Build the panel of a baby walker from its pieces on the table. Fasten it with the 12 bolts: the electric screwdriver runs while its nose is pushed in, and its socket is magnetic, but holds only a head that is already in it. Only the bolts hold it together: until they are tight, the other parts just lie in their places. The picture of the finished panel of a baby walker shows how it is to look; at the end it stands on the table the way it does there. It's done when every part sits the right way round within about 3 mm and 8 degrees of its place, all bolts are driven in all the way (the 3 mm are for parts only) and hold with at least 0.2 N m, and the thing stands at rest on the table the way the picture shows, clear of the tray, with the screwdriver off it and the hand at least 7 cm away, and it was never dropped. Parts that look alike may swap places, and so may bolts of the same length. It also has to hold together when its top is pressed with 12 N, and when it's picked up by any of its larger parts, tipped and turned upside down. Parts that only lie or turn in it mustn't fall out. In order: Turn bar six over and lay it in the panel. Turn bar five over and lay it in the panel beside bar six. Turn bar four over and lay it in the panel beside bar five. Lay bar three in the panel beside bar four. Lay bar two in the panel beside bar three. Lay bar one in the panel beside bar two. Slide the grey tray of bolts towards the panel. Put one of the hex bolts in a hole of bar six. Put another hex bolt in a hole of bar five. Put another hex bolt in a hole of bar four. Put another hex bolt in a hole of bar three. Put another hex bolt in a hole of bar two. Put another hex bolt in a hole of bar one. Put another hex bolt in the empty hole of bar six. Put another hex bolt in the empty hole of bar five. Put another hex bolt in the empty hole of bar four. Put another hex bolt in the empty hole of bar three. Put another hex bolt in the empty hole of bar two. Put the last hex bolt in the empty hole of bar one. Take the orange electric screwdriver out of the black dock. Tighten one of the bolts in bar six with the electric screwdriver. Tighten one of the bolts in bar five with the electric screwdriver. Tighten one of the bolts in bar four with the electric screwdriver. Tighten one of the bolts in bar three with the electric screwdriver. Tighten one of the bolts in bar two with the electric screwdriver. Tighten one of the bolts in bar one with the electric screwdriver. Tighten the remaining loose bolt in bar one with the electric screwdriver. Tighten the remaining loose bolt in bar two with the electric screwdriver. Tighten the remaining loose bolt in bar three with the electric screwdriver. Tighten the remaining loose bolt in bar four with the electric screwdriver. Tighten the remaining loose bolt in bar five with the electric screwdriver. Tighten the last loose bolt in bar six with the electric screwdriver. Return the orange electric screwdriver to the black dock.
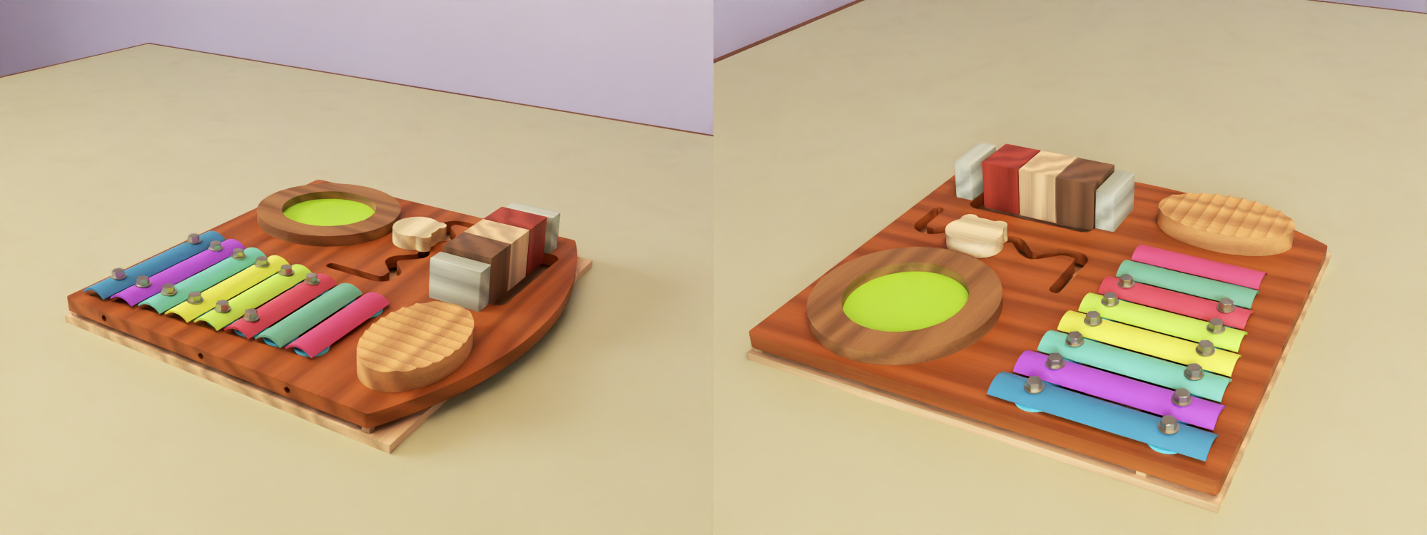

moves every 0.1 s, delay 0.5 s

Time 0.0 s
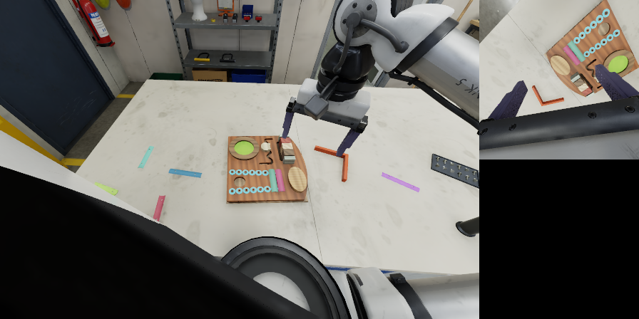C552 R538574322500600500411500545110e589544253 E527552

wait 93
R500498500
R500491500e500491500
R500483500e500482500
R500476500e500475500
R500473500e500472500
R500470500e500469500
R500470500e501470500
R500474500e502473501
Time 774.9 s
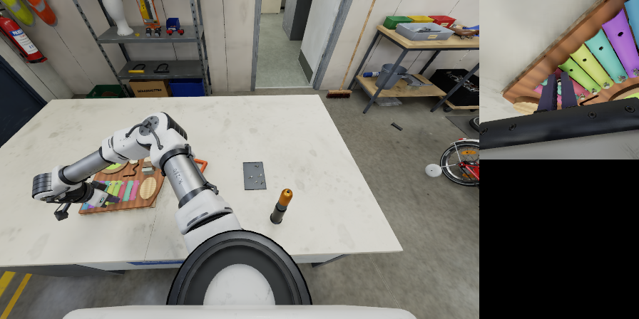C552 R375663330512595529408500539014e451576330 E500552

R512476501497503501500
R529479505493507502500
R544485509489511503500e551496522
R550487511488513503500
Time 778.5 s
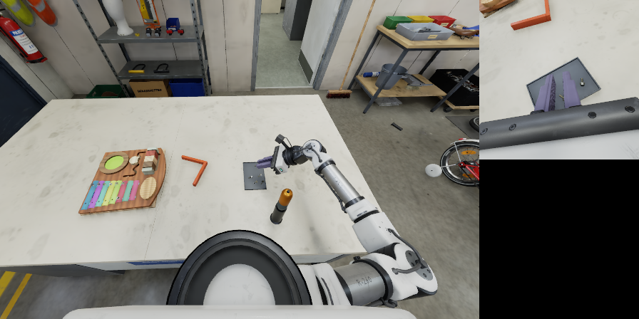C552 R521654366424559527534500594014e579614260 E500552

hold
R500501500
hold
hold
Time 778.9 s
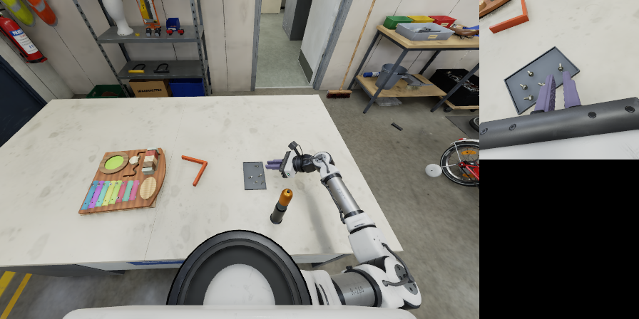C552 R527662370424553536543500590014e576620260 E500552

hold
hold
hold
hold
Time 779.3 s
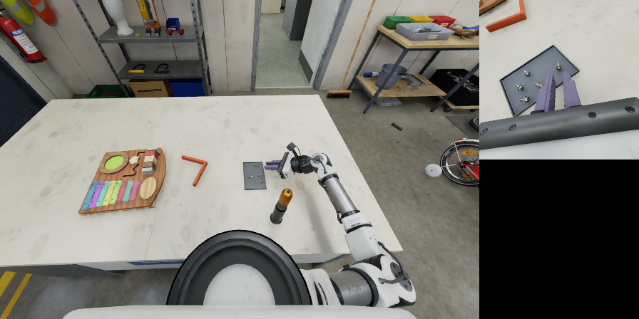C552 R527663371424554536543500590014e575620260 E500552

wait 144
R498500501
R493503504
R487506506
R483508508
R483508507
R488508506
R493508504
hold
R498502501
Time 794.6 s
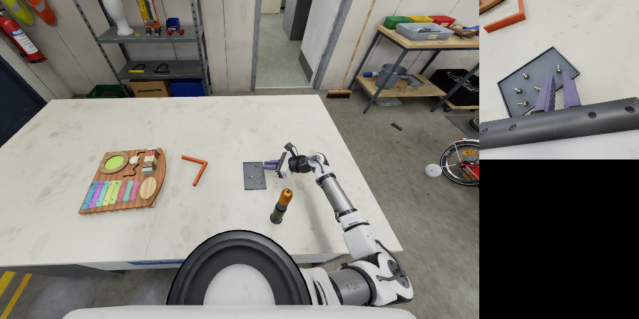C552 R523665372424554536543500590014e575621263 E500552

R500501501500501500497
R500501500500501500507
R500500500500500500500
R499499500
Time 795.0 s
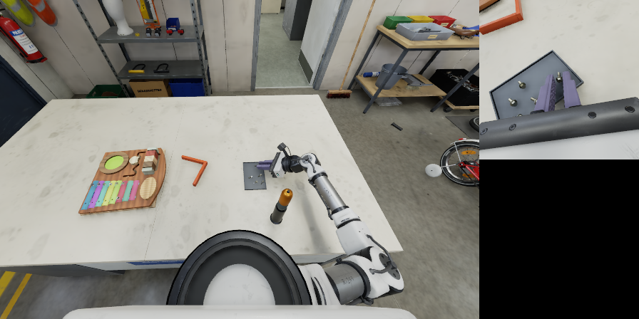C552 R519668375424554536543500590014e573623265 E500552

R498499501
R497500501
R497500500
hold
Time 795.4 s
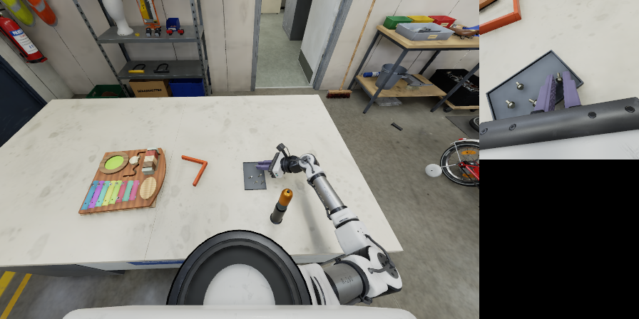C552 R519668375424554537544500590014e573623265 E500552

hold
R500500500500500500497
hold
hold
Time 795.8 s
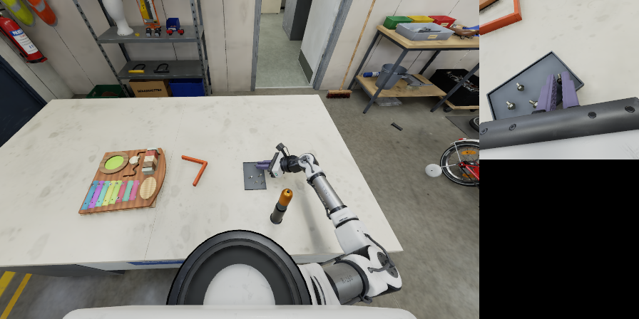C552 R518668375424554537544500590011e573623265 E500552

hold
hold
hold
hold
hold
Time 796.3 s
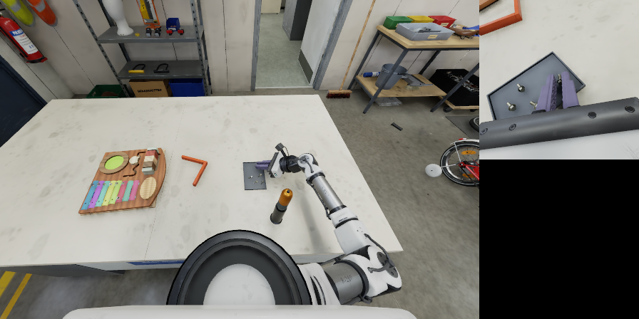C552 R517668375424554537543500590009e573623265 E500552

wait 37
R500496500
R500489500
R498481501500500499500
R496474501500498498500
R487474500499495495500
R477481500498492490500
R468488499497489487500
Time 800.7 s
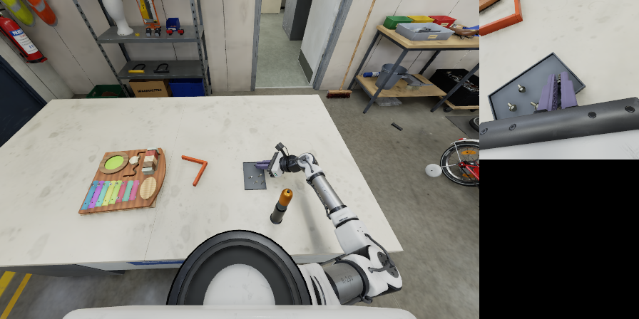C552 R517666375424554537543500590008e574622265 E500552

R466490498497488485500
R467490497497489485500
R468490498497489486500e495470538
R468490499497488486500
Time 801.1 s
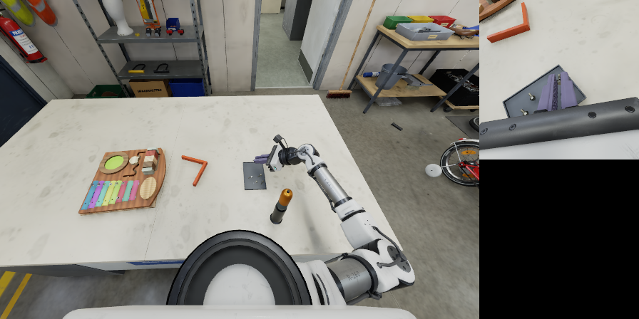C552 R512657375426560531538498593008e577613270 E500552

R468490499498488486500
R469490498498488486500
R469491497498487487500
R468492496499486487500
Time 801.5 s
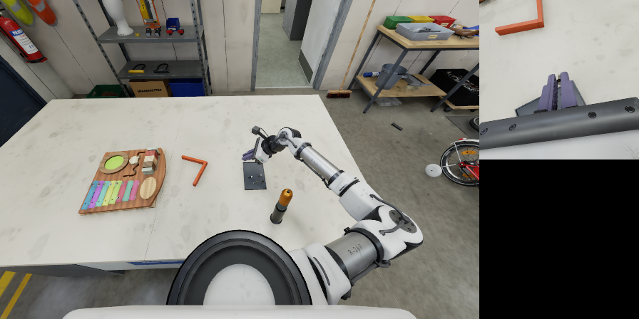C552 R498652375437576517521496598008e577599286 E500552

R465491495500486488500
R462491495500485488500
R460491495501485489500
R458493495502484491500
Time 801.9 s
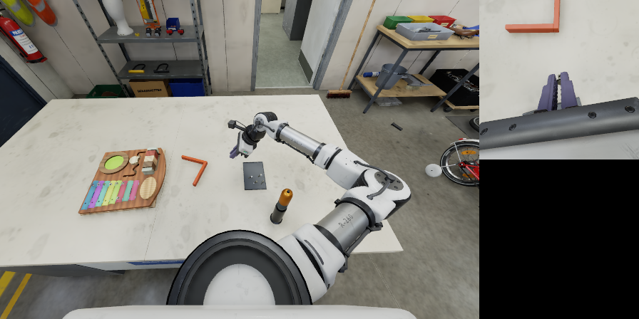C552 R485648374452587504503497600008e571587303 E500552

R457495493502484492500
R457497492502483492500
R458497491503483493500
R458497490504483494500
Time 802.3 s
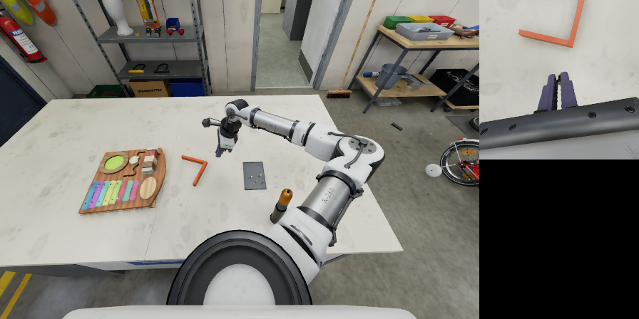C552 R470645372468595495481498598008e558578318 E500552

R457496489504483494500
R455497486504482494500
R452498484504482495500
R451499483504483495500
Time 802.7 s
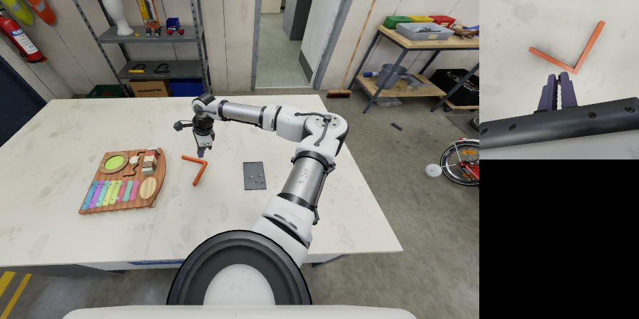C552 R452643369480598492457499590008e542573330 E500552

R451500483504483496500
R452502482505482496500
R454503480506483496500
R455504478507483496500
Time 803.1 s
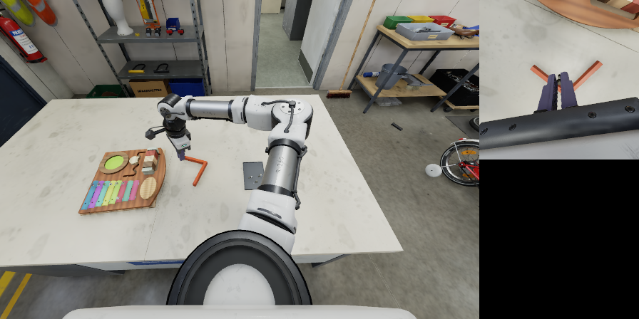C552 R433642364491599494436499577008e523570338 E500552

R456505477508483496500
R456507476509484497500
R457509474509484497500
R458511473509484497500
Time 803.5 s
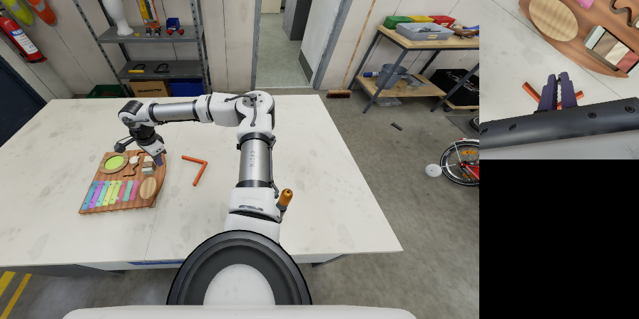C552 R413642356498600499419499558008e502569342 E500552

R458511472510485497500
R459512472510485497500
R459512471510485498500
R465515475508487498500
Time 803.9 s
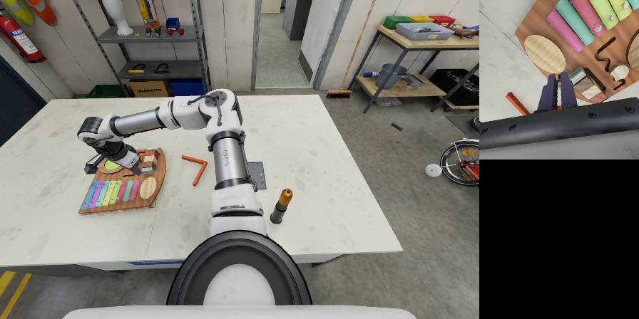C552 R394645346502599512407498537008e481568340 E500552

R475518481506491499500
R486519490503495499500
R494518496501498500500
R498512499
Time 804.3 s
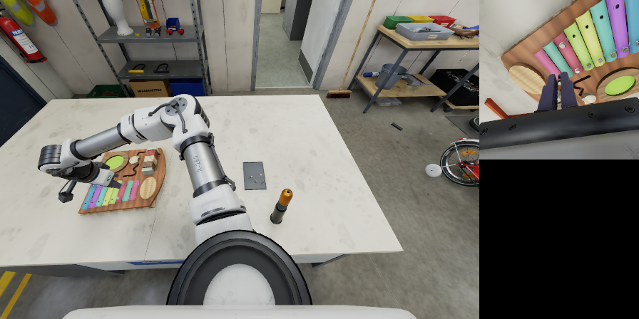C552 R377650335503597526401499515008e461569334 E500552

R499505500
hold
hold
hold
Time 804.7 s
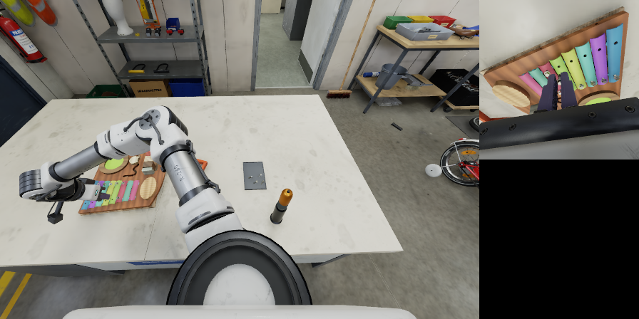C552 R370658329502595531400500506008e452573330 E500552

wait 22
R501502499
R501504499
R501505500
R500504500
hold
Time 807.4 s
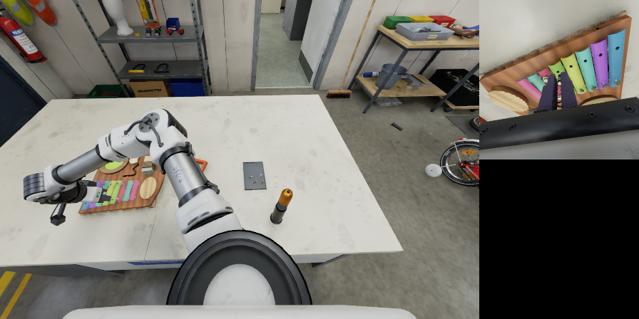C552 R369659329502595531400500506008e452574330 E500552

R500501500
R500501500
R500502500
R500502500
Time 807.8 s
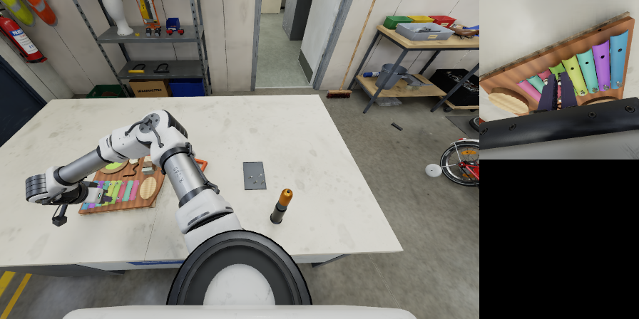C552 R370661329502595531400500506008e452575330 E500552

R500503500500500500497
R500504500
R500500500500500500507
hold
hold
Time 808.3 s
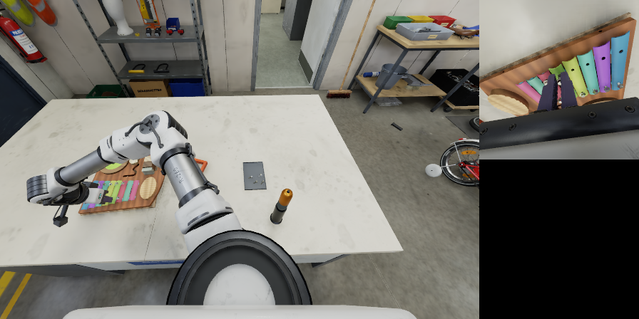C552 R370661329501595532400500506008e451575330 E500552

hold
hold
hold
hold
hold
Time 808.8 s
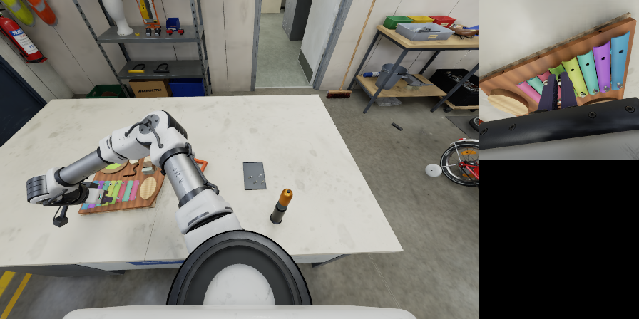C552 R370661329502595532400500506007e451575330 E500552

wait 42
R501499501
R501498501
hold
R500501500
R500502500
R500502500
R500502500
hold
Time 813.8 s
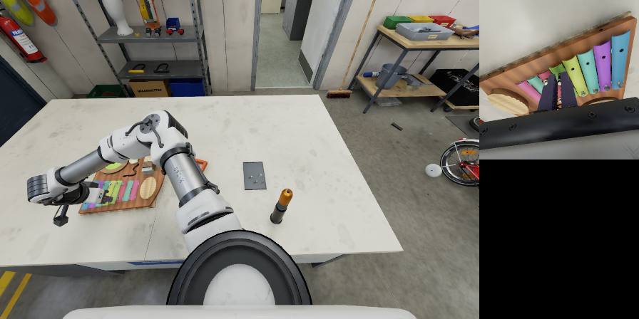C552 R370661329501595532400499506008e452574330 E500552

R500501500
R499501500
R499502500
R500503500
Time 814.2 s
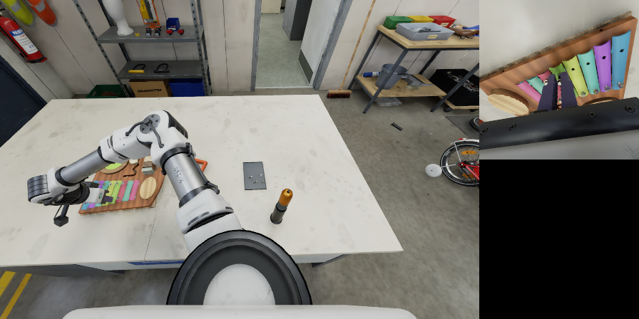C552 R370661330501595532400500506008e452575330 E500552

R500503500
R500502500
R500502500
hold
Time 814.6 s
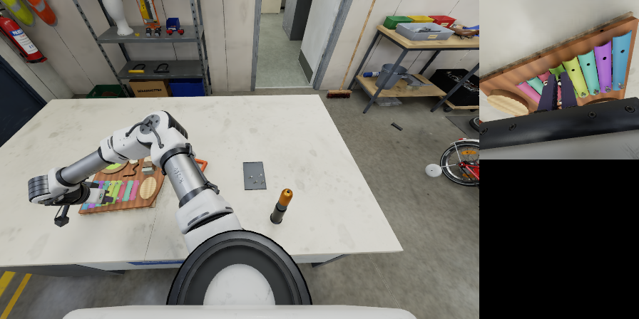C552 R370662330502595532400500506008e451575330 E500552

R501502500
hold
R501502500
hold
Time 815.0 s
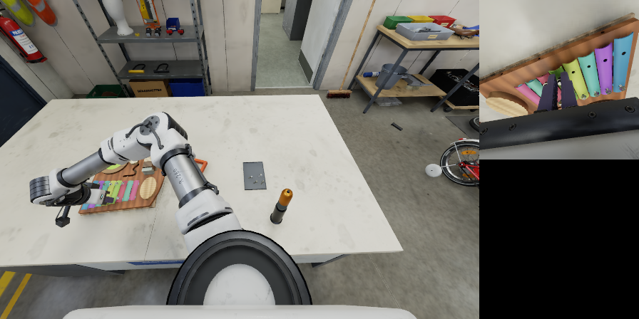C552 R370663330501595532400500506008e451576330 E500552

R500500500500500500500
hold
hold
hold
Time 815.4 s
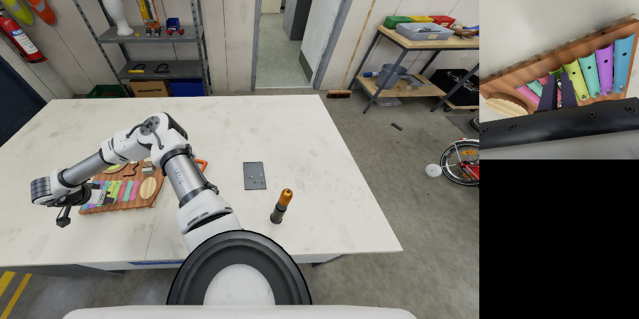C552 R370663330501595532400499506008e451576330 E500552

hold
hold
hold
hold
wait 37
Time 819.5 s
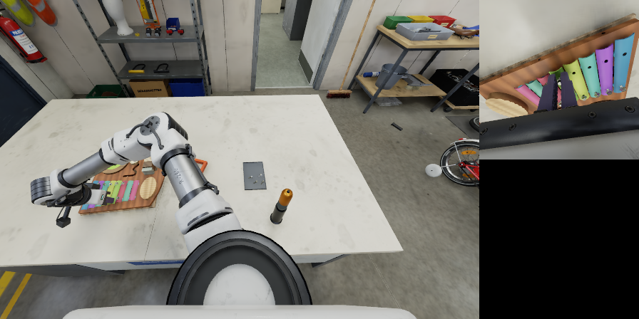C552 R370663329501595532400499506008e451576330 E500552

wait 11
R500500501500500499500
R500500501500500499514
R500501501500500500506
hold
hold
hold
R500500499
hold
R500495500
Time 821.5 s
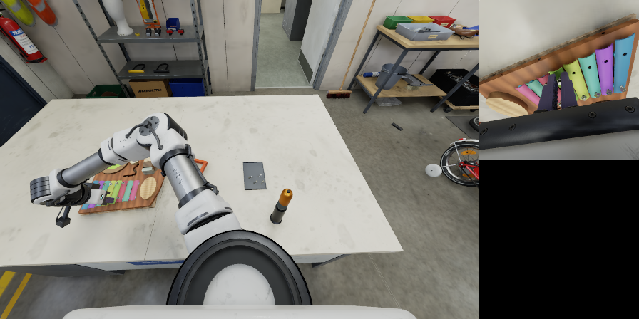C552 R370663330502595532400500506008e451576330 E500552

R500489500
R503482500499501500500
R507477500498502499500
R520479504495505498500
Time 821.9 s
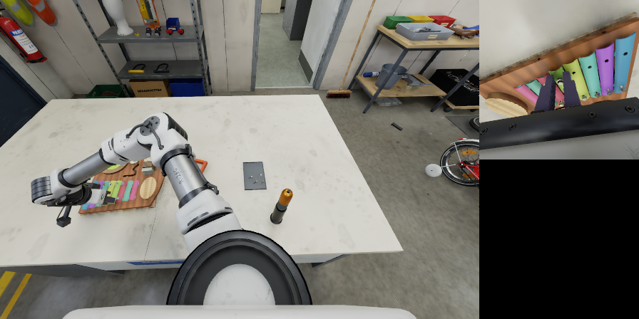C552 R370663330502595532400500506014e451576330 E500552

R537486507491509497500
R551493509488512496500
R555495509487512496500
R556496508487513496500
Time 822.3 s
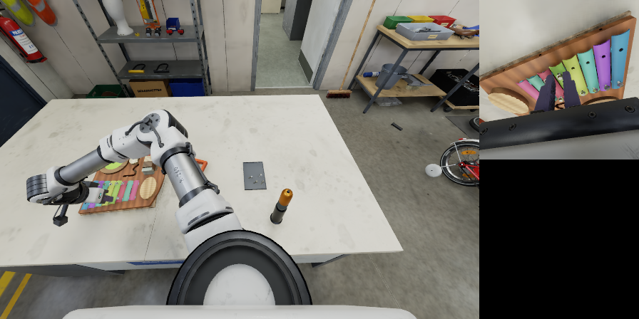C552 R371657330502595530400500507014e453572331 E500552

R555498508487513497500
R553500508486513498500
R552500509486513499500
R552499510487513500500
